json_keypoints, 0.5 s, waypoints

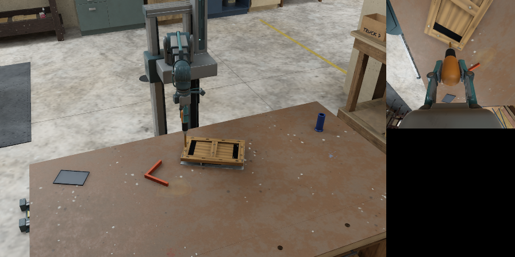R 675 -157 240, 1 -1 -100, 100 4 1, 34. Base. Camera 2134 -568 1209, -79 25 -56, 31 95 -2
{"arm": {"points": [673.8, -156.1, 359.7, 647.9, -158.0, 239.4, 702.3, -156.0, 240.0]}, "base": [0.0, 0.0, 0.000]}

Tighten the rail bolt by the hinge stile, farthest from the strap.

{"arm": {"points": [622.4, -130.3, 358.8, 613.6, -131.5, 238.7, 633.6, -130.8, 238.9]}, "base": [0.0, 0.1, 0.000]}
